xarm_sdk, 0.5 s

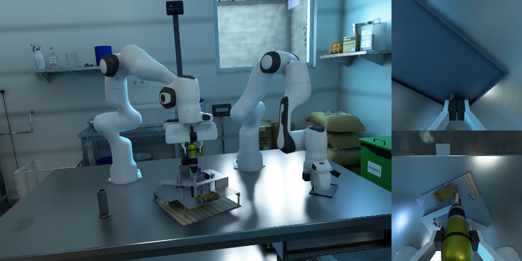R 548 -4 274, 6 1 -100, 0 -100 -1, 35. L 470 543 21, 0 0 -100, 100 -7 0, 2. Camera 1630 -83 572, -98 9 -20, 10 99 -6
right.set_servo_cartesian([547.7, -3.8, 274.4, -179.5, -3.2, -0.2])
right.set_gripper_position(367)
left.set_servo_cartesian([470.2, 542.7, 20.6, -179.9, 0.2, 85.8])
left.set_gripper_position(21)

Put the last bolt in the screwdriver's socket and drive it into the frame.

right.set_servo_cartesian([547.6, -3.6, 275.5, -179.6, -3.7, -0.2])
right.set_gripper_position(260)
left.set_servo_cartesian([470.9, 550.1, 20.1, -179.9, 0.2, 85.8])
left.set_gripper_position(64)
